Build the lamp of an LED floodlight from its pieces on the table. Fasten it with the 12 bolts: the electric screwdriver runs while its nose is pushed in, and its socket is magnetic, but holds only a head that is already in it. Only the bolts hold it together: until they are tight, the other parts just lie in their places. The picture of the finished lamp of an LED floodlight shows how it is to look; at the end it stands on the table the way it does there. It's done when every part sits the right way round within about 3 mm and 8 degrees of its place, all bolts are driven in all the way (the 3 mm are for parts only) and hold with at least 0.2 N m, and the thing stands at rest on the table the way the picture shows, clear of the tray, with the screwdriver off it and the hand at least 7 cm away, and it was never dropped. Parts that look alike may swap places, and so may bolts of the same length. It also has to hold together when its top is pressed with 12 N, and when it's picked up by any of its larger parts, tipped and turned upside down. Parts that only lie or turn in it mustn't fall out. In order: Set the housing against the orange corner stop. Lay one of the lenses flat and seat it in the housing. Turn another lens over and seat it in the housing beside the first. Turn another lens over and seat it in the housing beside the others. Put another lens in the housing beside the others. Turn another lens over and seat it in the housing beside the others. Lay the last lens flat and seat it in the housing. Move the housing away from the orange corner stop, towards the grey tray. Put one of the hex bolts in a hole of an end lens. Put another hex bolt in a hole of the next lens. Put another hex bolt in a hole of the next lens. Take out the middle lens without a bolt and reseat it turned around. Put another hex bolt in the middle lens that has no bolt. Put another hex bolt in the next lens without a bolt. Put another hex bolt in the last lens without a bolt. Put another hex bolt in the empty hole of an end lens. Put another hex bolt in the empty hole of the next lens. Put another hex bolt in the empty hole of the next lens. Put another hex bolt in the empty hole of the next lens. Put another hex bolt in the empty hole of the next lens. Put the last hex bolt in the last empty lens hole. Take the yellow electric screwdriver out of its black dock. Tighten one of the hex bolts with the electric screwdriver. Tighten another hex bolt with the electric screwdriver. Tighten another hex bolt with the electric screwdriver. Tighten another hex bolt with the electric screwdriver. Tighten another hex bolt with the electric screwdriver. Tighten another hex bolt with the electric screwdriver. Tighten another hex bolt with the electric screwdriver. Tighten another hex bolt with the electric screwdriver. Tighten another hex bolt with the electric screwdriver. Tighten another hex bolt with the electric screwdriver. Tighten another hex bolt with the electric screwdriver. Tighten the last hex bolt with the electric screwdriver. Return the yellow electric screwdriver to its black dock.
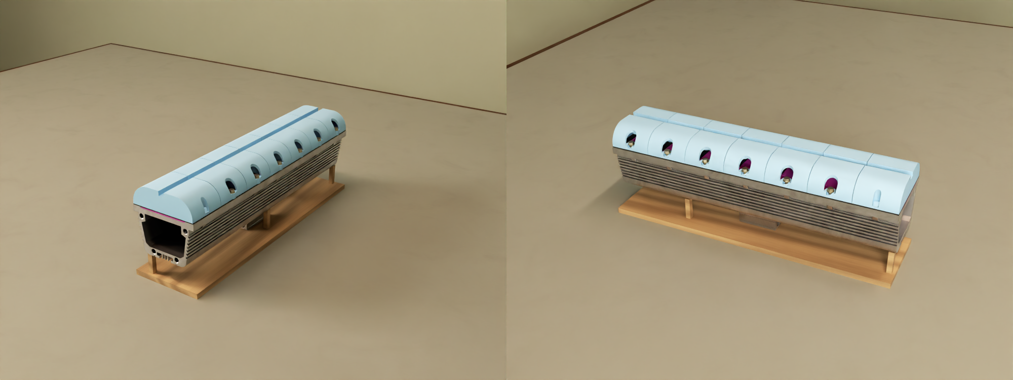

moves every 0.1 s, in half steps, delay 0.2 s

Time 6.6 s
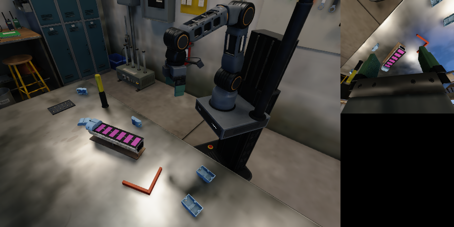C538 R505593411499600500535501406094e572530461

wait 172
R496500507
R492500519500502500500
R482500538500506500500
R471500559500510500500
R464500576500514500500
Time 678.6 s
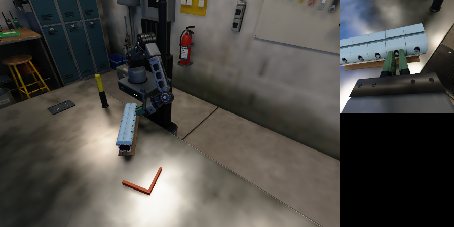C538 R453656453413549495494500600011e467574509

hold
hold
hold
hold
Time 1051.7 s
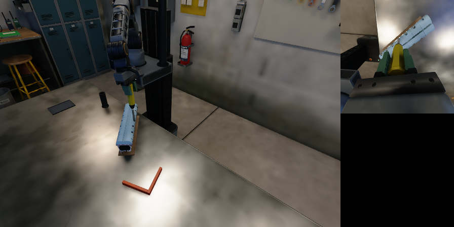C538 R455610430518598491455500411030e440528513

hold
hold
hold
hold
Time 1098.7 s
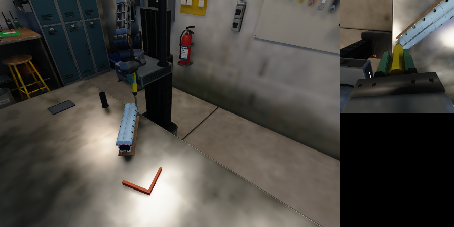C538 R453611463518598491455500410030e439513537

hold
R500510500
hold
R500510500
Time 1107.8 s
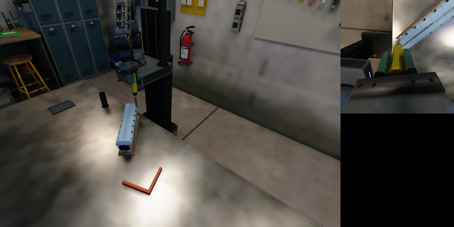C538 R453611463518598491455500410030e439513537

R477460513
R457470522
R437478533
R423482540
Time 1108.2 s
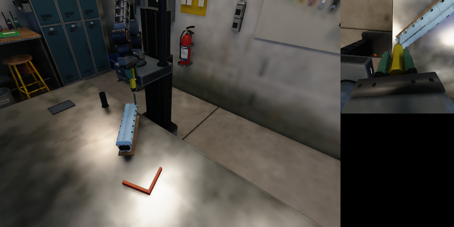C538 R449604465518598490456499410030e437511544

R418486544
R416490543
R418492544
R418492544
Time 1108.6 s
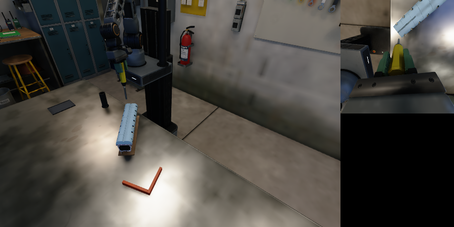C538 R432601474518598490455499410030e434509552

R418496544
R418500544
R415502544
R418504544
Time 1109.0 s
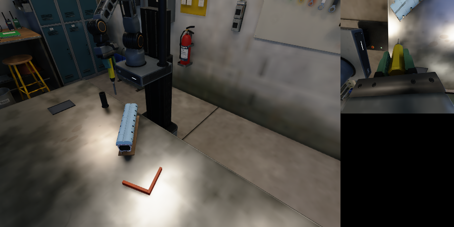C538 R414600484518598490455499410030e433508557

R423508540
R433510535
R449510526
R467506517
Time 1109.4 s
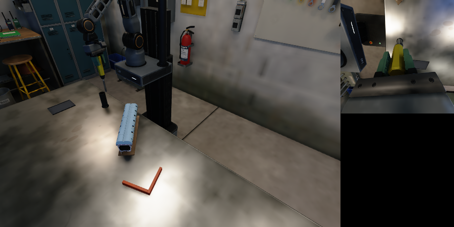C538 R397601493518598491455500410030e430509556

R486500507
hold
hold
hold
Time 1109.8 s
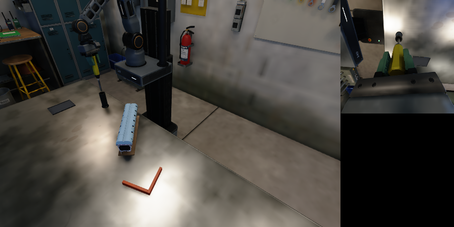C538 R391602496518598491456500410030e429509556

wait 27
R500504500
R502514501
R502526501
R502534501
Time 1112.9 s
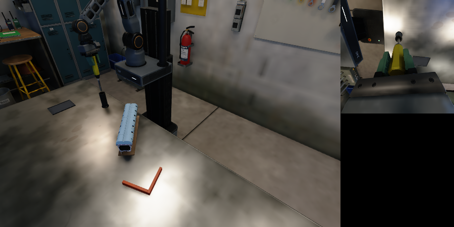C538 R391603496518598491456500410030e428509555

R502544501
R499558502
R499562502
R499556502
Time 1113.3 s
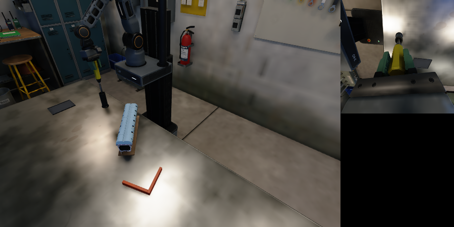C538 R392612496518598491456500410030e424510550

R499546502
R502536501
R500526500
R500522500
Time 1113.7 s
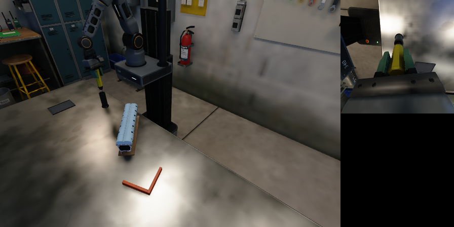C538 R391625496518598491456500410030e419513544

R500516500
R500512500
R500510500
R500508500
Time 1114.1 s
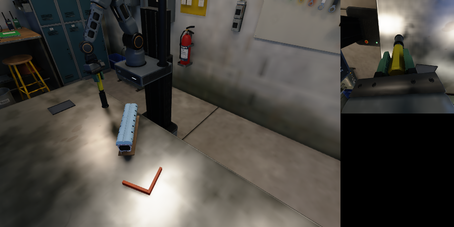C538 R391630496518598491456500410030e416514541

R500506500
R500506500
R500504500
R502504501
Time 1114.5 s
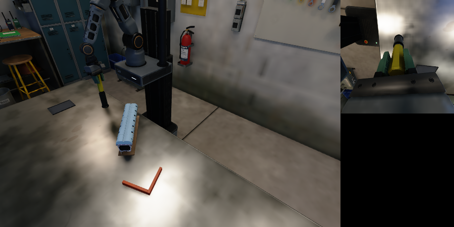C538 R391632496517598491456500410030e415515540

hold
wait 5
R503506499501500498525
hold
hold
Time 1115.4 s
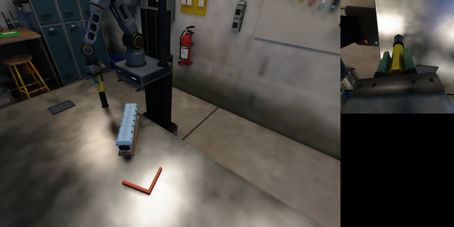C538 R391632496517598491456500410030e415515540

hold
hold
R500500500
hold
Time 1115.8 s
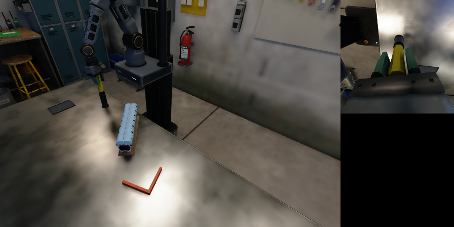C538 R392633496518598491456500410047e415516539

hold
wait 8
R500496500
R500486500
R500472500
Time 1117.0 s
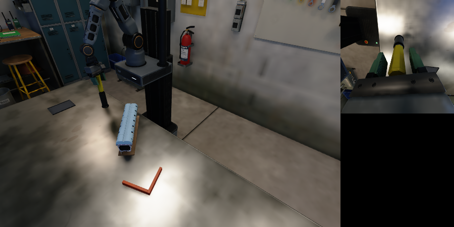C538 R392632496518598491456500410055e415515539

R499450502
R499434502
R500430500
R500438500
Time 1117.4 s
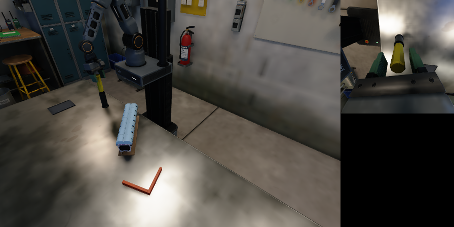C538 R391624496518598491456500410055e420512546

R500456500
R498474499
R498490499
R500498500
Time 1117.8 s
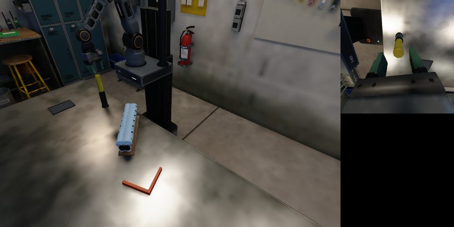C538 R391612496518598491456500410055e425510551

hold
hold
hold
hold
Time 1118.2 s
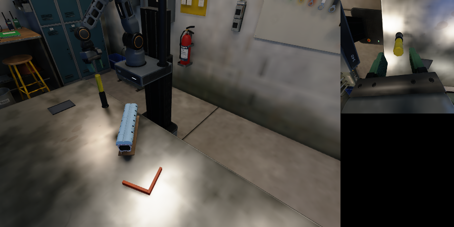C538 R391611496518598491456500410055e425510552

hold
hold
hold
hold
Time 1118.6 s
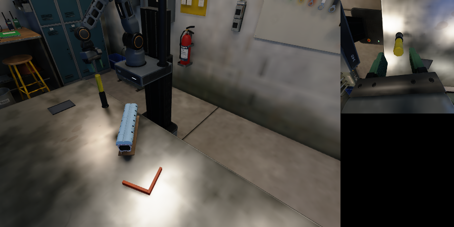C538 R391611496518598491456500410055e425510551

hold
hold
hold
hold
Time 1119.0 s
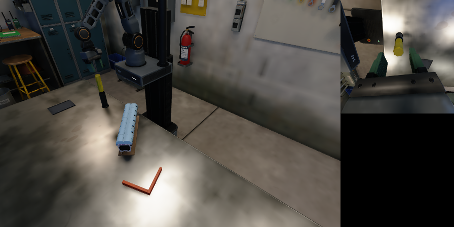C538 R391611496518598491456500410055e425510551

done
